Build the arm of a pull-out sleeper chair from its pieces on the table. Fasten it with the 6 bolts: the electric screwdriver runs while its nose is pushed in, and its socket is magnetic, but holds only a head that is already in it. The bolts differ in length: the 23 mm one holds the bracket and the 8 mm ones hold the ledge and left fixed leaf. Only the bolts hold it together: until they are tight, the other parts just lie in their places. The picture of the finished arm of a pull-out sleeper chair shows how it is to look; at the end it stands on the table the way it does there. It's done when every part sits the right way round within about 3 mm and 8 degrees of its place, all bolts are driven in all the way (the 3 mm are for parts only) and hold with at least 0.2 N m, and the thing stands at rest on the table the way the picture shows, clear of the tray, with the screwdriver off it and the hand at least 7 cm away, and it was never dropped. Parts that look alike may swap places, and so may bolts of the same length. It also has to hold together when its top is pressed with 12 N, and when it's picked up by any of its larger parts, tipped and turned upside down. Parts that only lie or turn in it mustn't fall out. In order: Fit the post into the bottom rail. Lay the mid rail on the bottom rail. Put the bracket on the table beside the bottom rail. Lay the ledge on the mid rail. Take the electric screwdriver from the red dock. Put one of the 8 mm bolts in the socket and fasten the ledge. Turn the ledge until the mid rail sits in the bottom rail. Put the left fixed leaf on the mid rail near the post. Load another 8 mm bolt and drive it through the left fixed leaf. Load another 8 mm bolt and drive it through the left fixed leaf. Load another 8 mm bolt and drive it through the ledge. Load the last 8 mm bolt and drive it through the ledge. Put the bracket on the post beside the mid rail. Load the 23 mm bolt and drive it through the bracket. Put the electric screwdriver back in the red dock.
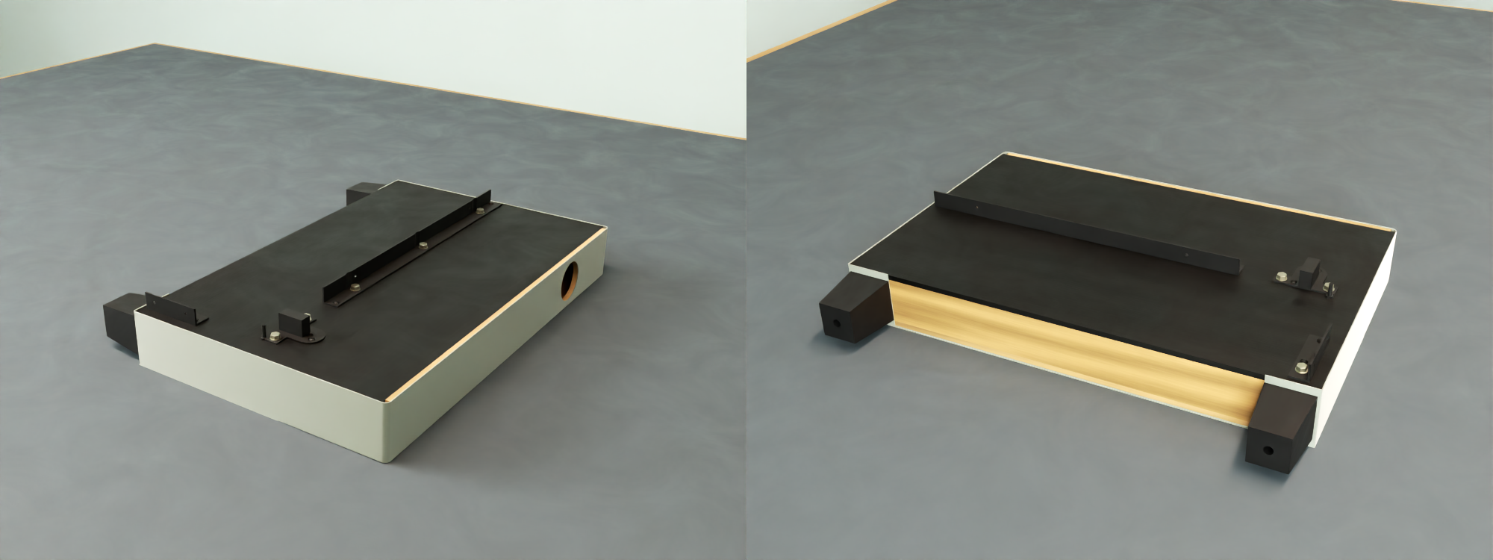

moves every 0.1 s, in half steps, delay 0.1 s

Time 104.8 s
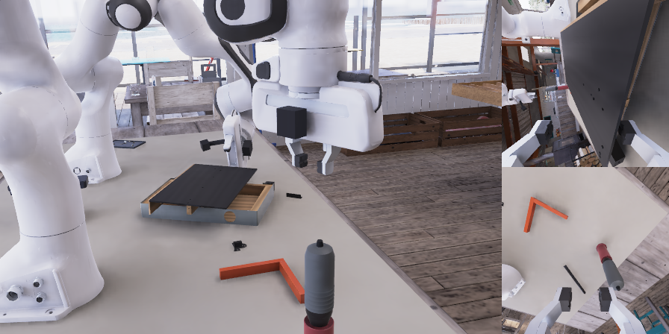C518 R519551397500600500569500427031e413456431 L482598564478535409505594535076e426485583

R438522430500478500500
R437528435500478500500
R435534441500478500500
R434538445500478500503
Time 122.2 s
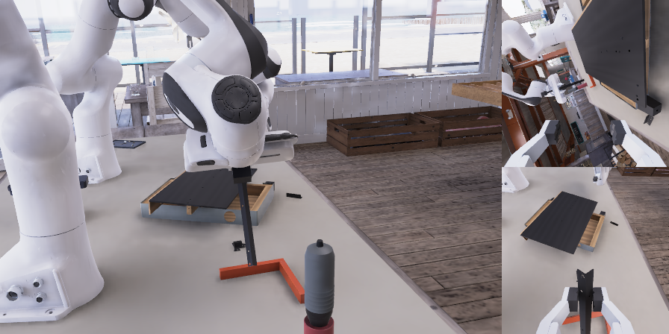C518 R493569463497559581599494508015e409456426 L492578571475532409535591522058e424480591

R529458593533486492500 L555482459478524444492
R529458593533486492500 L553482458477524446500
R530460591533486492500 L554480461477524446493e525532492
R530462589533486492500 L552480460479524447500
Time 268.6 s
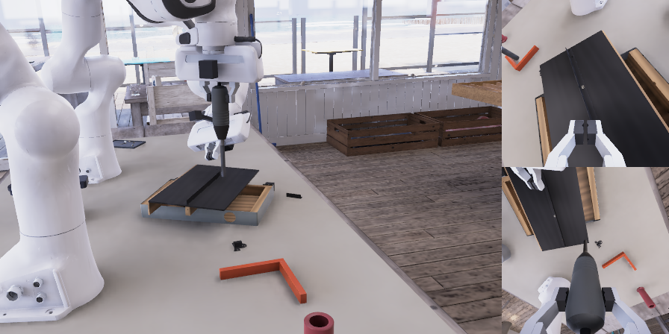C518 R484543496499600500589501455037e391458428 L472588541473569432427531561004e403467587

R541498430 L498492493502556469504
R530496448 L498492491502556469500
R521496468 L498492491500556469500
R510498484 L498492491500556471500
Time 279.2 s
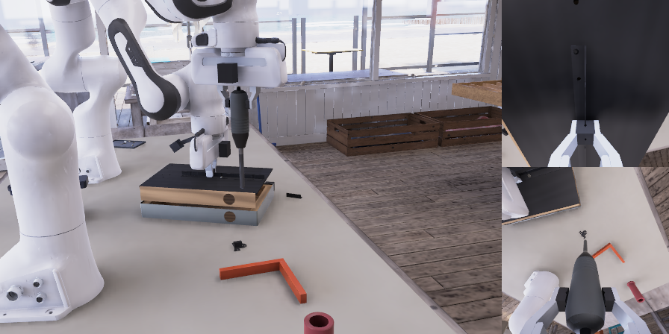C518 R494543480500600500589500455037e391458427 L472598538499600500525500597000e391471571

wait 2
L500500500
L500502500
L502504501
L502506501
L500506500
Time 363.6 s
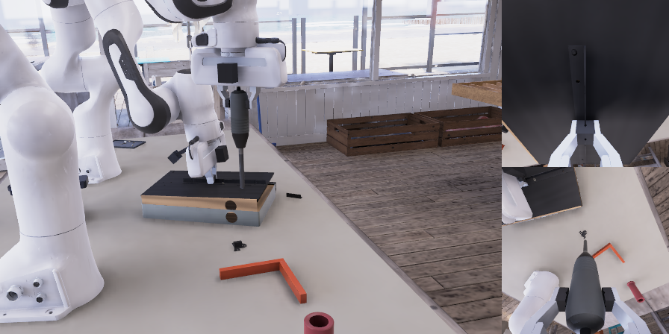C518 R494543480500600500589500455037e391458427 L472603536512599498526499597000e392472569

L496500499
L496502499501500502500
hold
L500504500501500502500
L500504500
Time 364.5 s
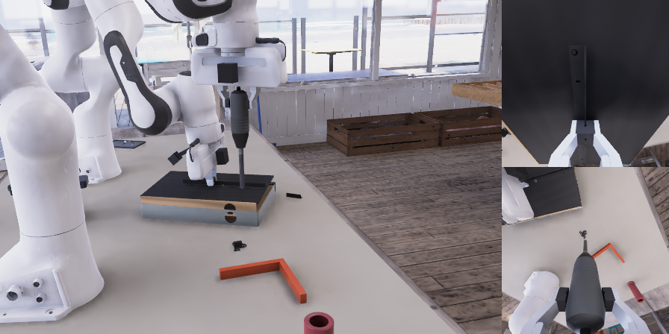C518 R494543480500600500589500455037e391458427 L472604536510599499525498597000e392473568

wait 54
L500500500
L500502500502500501500
L500504500
L500506500e495506488
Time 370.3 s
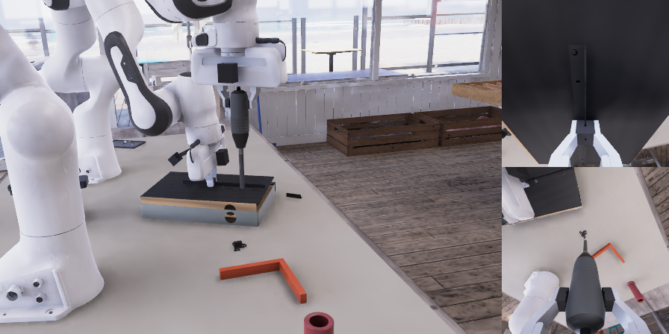C518 R494543480500600500589500455037e391458427 L472605536510600499525498597000e392474568

L500506500501500498500
L500506500502500499500
L500508500
L500508500
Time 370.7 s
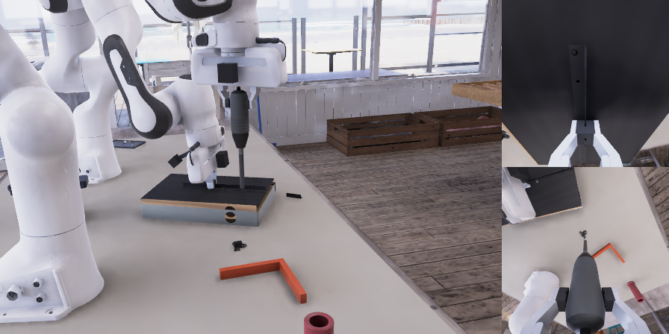C518 R494543480500600500589500455037e391458427 L472606536511599500525497597000e392475566

L500508500
L500506500
L500506500
L500504500
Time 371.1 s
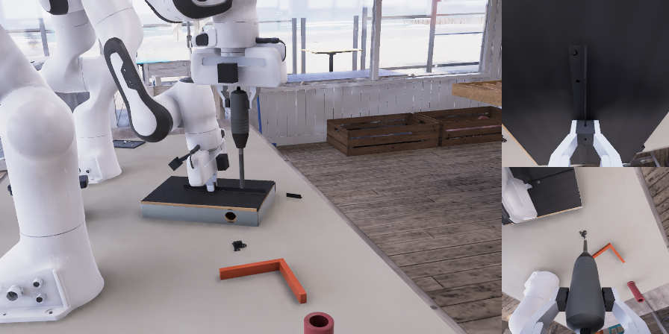C518 R494543480500600500589500455037e391458427 L472608536511599500525497597000e392476565

L500504500
L500504500
L500504500
L500504500
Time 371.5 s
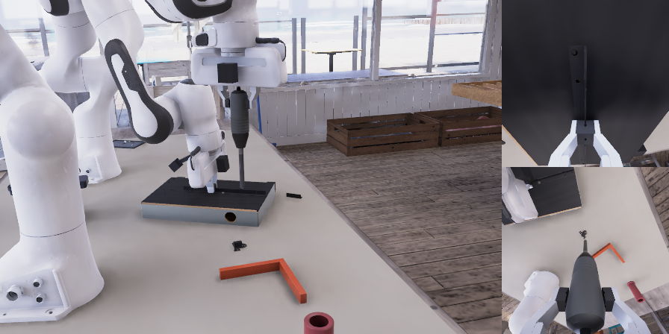C518 R494543480500600500589500455037e391458427 L472609536510600501525497597000e393477564

hold
L500504500
hold
L500502500
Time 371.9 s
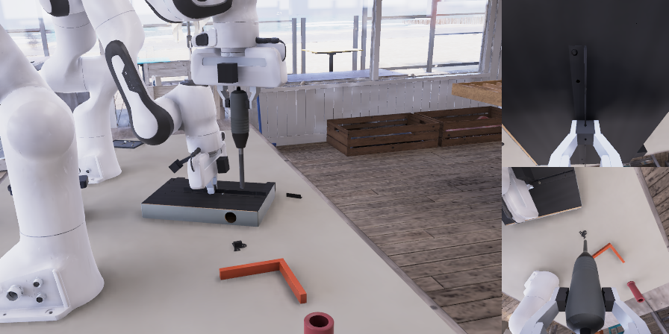C518 R494543480500600500589500455037e391458427 L472610536510599501525497597000e393477564

L500502500
L500504500
L500506500
hold
L500500500
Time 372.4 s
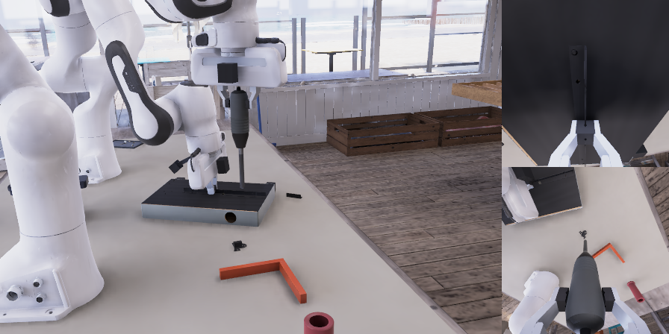C518 R494543480500600500589500455037e391458427 L472610536510599500525497597000e394477564

hold
hold
hold
hold
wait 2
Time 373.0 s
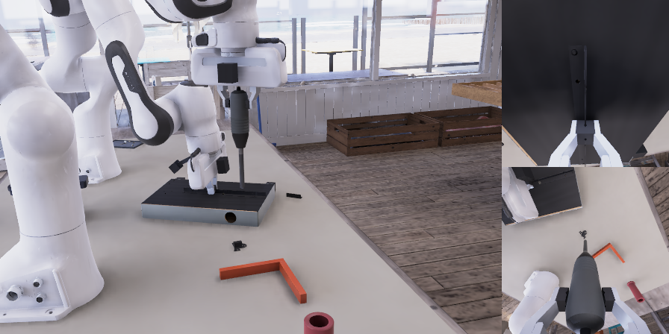C518 R494543480500600500589500455037e391458427 L472610536510599500525497597000e394477564

hold
L500500500500500500514
L500500500500500500510
hold
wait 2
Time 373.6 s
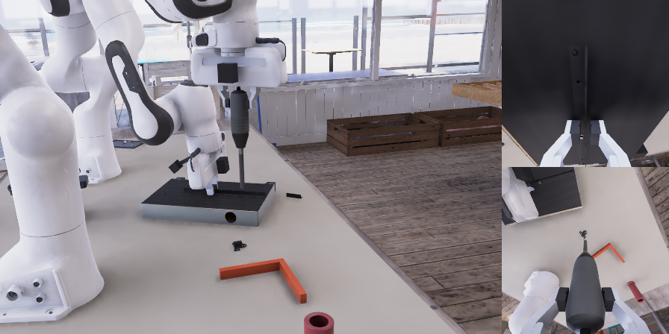C518 R494543480500600500589500455037e391458427 L472610536510599500525497597010e394477564

hold
L500498500
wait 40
R501498498
R503498490 L500492500
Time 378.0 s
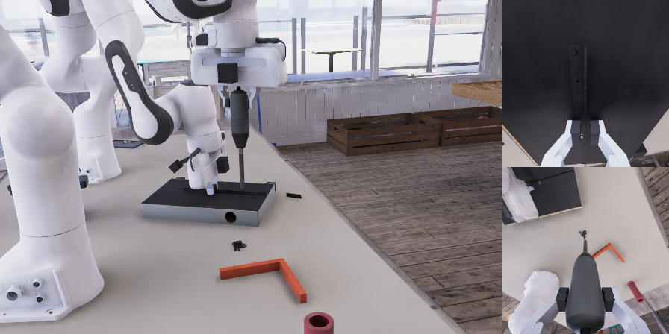C518 R494543480500600500589500455037e391458427 L472610536510599500525497597010e393477564

R504498476 L502484501
R510498455 L503472497500498500500
R514498433 L503466488500496500500
R517498422 L510476461499490502500
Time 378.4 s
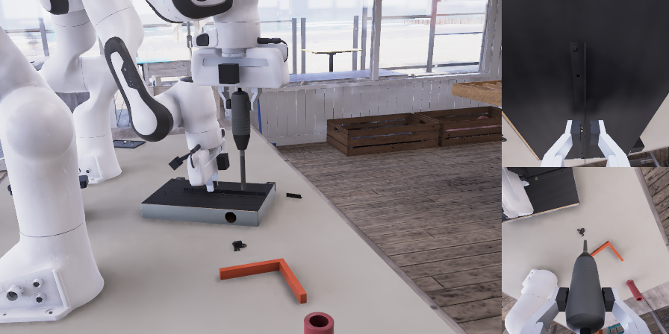C518 R495543477500600500589500455037e390458427 L472607536510599500525497597010e392475565

R518498416 L519494437499484504500
R519498412 L526508418499480504500
R519496412 L528512412499478504504
R519496412 L529514408498478506500e509554451
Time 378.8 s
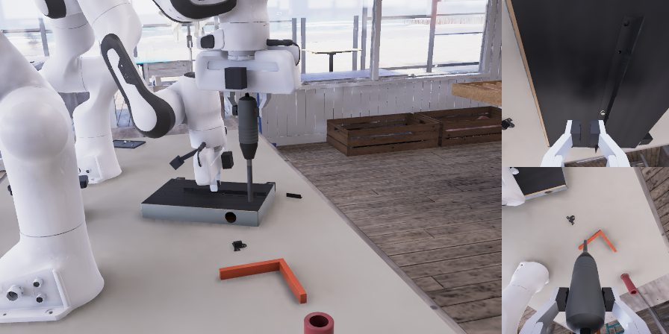C518 R499543457500600500589501455037e388459425 L476604524508600501514498599010e392479561

R519498414 L531512409497478505500
R518498418 L531512409497476503500
R515498427 L530512411497476503500
R513498445 L530514411497478503500
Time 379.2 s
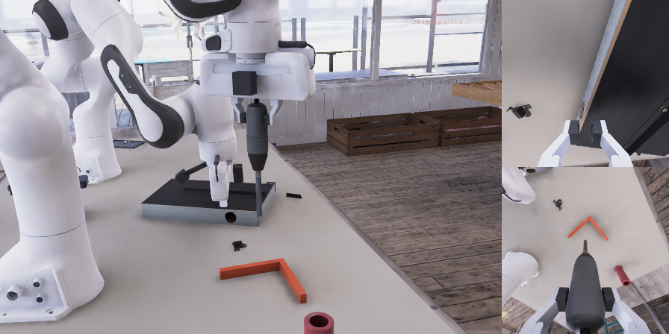C518 R503543440500600500589501455037e388459425 L482607505505600501497499600014e394491552

R509498467 L530512411497478503500
R504498485 L528512412497478505500
L528510420495480503500e528568481
L521508444496486501500
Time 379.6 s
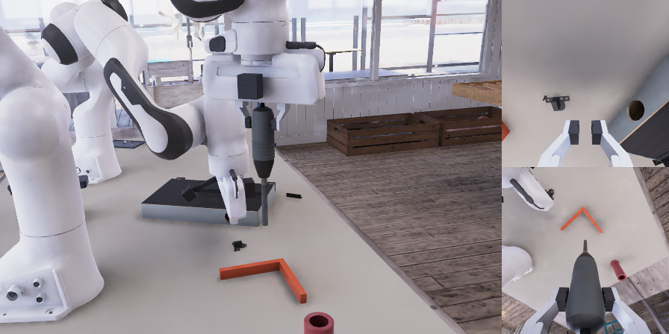C518 R505543431500600500589500455037e389459425 L487609488502600502482499598014e400504546

L512506462498492501500
L509502484
hold
hold
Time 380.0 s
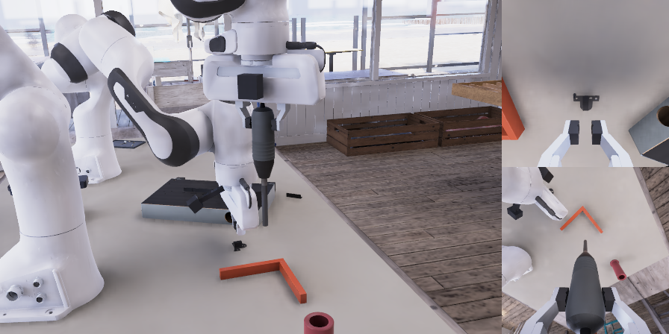C518 R505543431500600500589500455037e389459425 L491611477500600501473499596014e404513544

L502498501498500499500
hold
hold
hold
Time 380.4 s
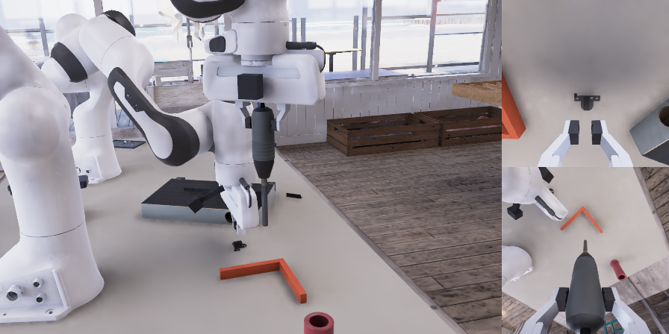C518 R505543431500600500589500455037e389459425 L491611477500600500473500596014e404513544

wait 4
L500504500
L500506500
L499514502
L499522502
L500530500500498500500
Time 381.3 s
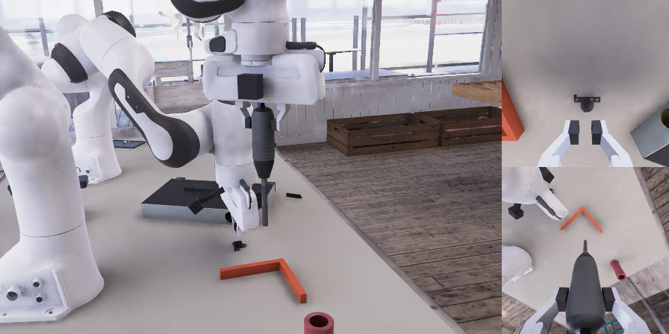C518 R505543431500600500589500455037e389459425 L491612477500600500473500596014e404513544

L502532499
L502526501
L499518502
L499506498
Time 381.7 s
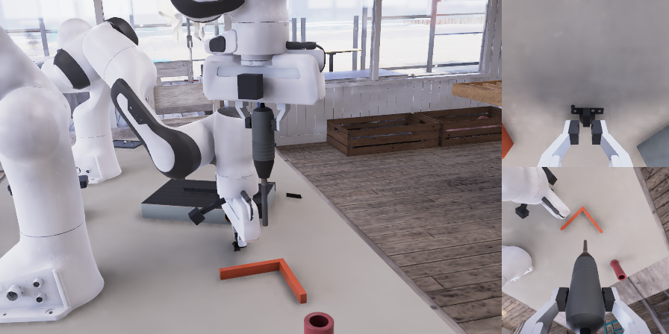C518 R505543431500600500589500455037e389459425 L491618478500600500472500596014e405517543

L500504500
hold
hold
L501500498500500500486
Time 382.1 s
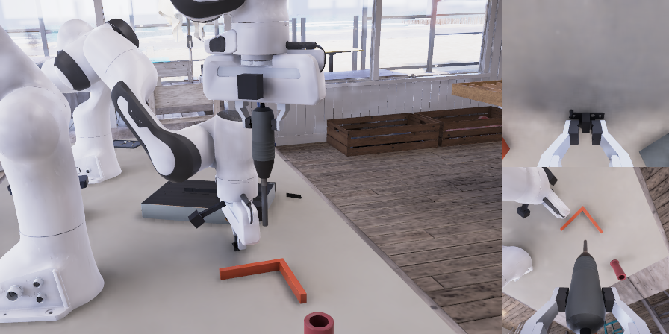C518 R505543431500600500589500455037e389459425 L491619478500600500472500596014e405518543

hold
L500500500
hold
hold
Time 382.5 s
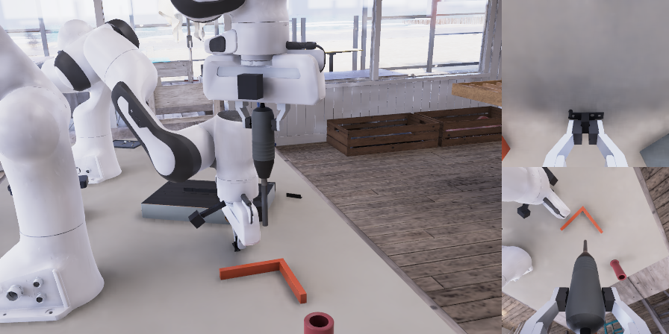C518 R505543431500600500589500455037e389459425 L491619477500600500472500596007e405518543

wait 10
L500496500
L500488500
L498474501500502500500
L495460505500504500500
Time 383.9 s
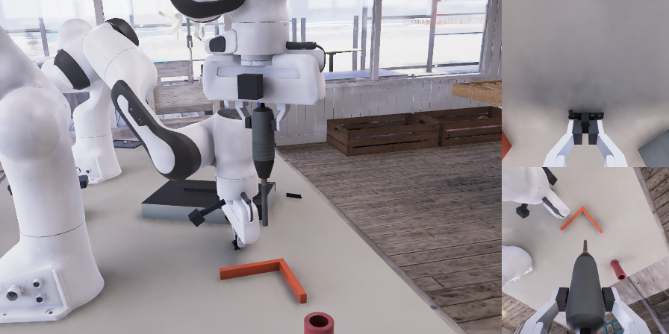C518 R505543431500600500589500455037e389459425 L491619477500600500472500596007e405517543

L488452515500514500500
L476456535500532500500
L464464550502548501500e466428518
L453470560502556501500
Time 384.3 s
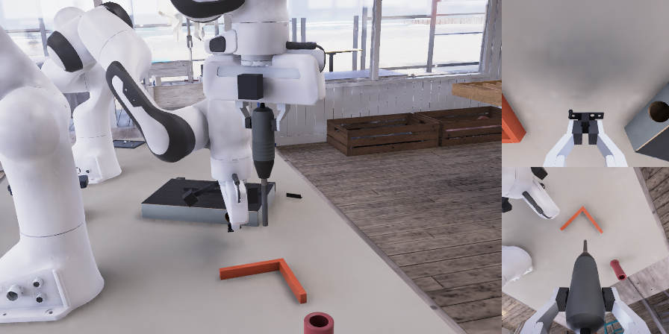C518 R505543431500600500589500455037e389459425 L488609483500600499489501599007e402507545

L448474563502558501500
L447476565502560501500
L446480564504562501500
L446480564502562501500
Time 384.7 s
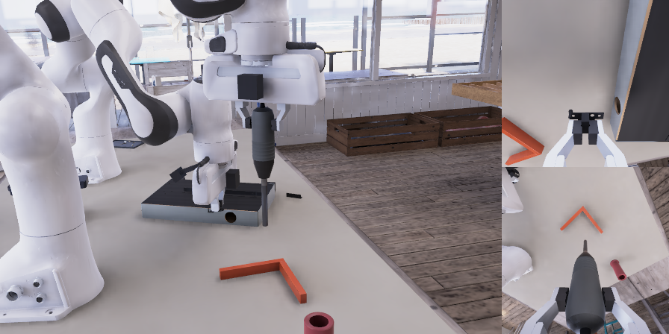C518 R505543431500600500589500455037e389459425 L477603496500600499532501595007e396491552

L446482564502560501500
L449484565502560501500e481446547
L447486565502560501500
L447486565502560501500
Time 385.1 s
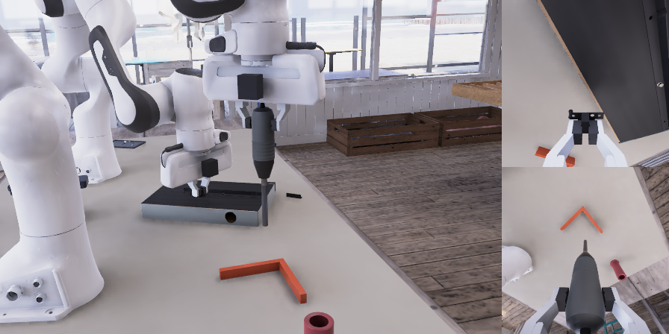C518 R505543431500600500589500455037e389459425 L466600509500600500571500571007e392478562

L448488563502560501500
L449490565501562502500
L449492567501562502500
L449492567502560501500
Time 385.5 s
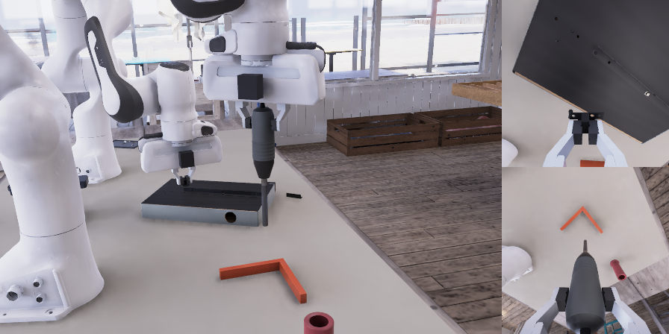C518 R505543431500600500589500455037e389459425 L455597523500600500595500532007e389468575

L447494565502560501500
L449496565502560501500
L456504557501552502500
L469516539501536502500
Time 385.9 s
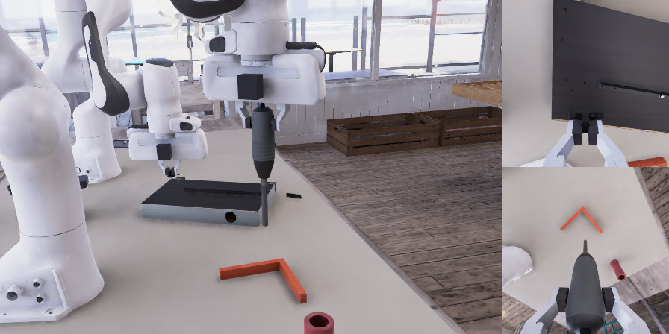C518 R505543431500600500589500455037e389459425 L444596537501600500599500488007e387461588

L484524523500520500500
L495522511
L499516502500500500500
hold
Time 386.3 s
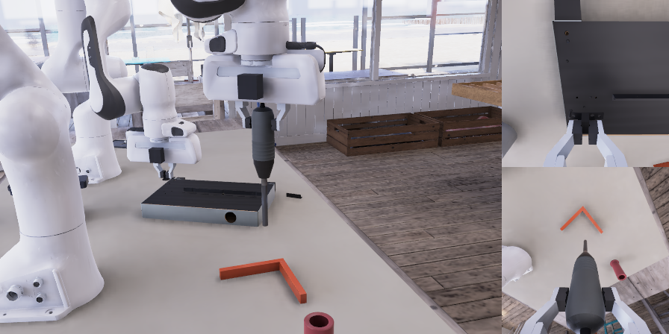C518 R505543431500600500589500455037e389459425 L441600541500600500597500475007e387461589

hold
hold
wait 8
L500504500
L500508500
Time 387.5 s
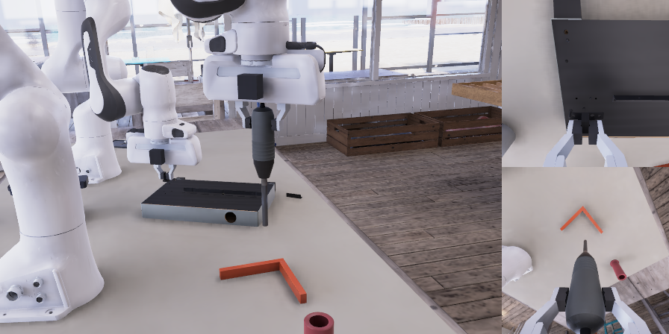C518 R505543431500600500589500455037e389459425 L441601541500600500597500475007e387461588

L500518500e500510475
L500528500500502500500
L498530499
L500524500
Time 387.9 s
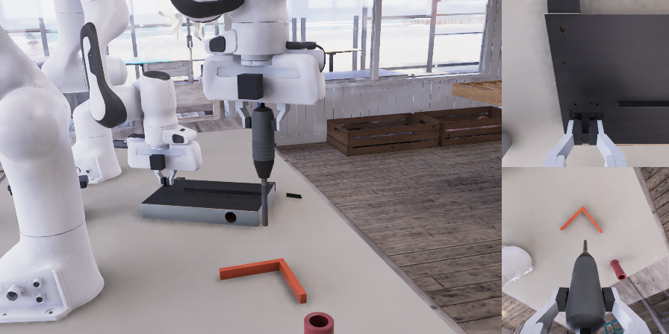C518 R505543431500600500589500455037e389459425 L441604541500600501597500475007e388463584

L501514498
L500508500
L500506500
hold
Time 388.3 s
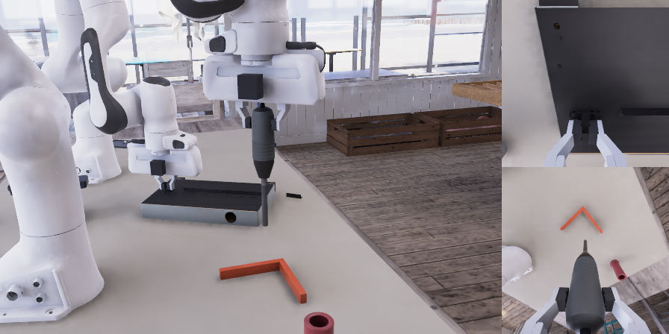C518 R505543431500600500589500455037e389459425 L441608541500600501597500475007e389465580

L500504500
hold
L498504499
hold
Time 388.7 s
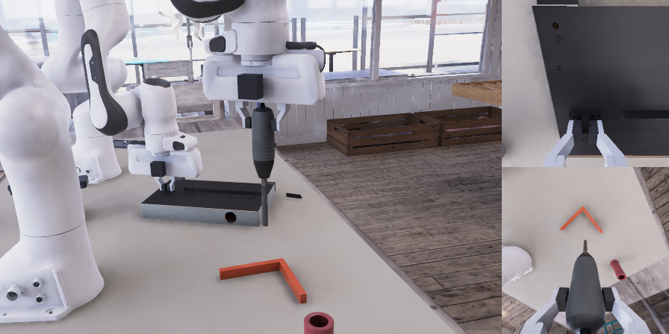C518 R505543431500600500589500455037e389459425 L441609541500600501597500475007e390466579

L498502499
hold
L501502498
L502502499
L504502501
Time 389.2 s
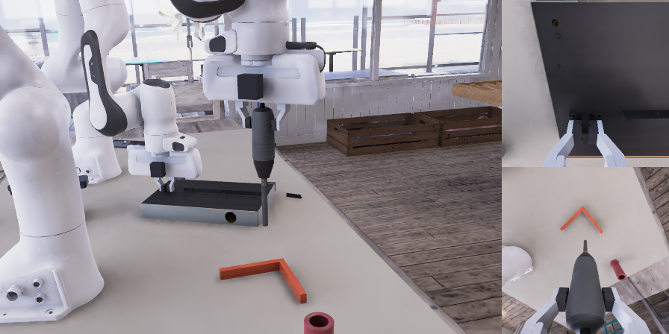C518 R505543431500600500589500455037e389459425 L441609540500600501597500475007e390466579

hold
L501500502
L501502504
L499502504500496500500
